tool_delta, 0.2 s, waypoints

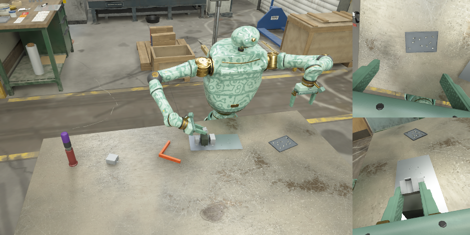R 170 988 1213, 89 44 10, 11 0 -99, 28. L 701 811 1240, 0 100 0, -98 0 -21, 110. Base. Camera 1090, 1 59 80, 100 -1 0

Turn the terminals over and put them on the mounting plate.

R500500500500500500487 L500500500500500500500 B500524500
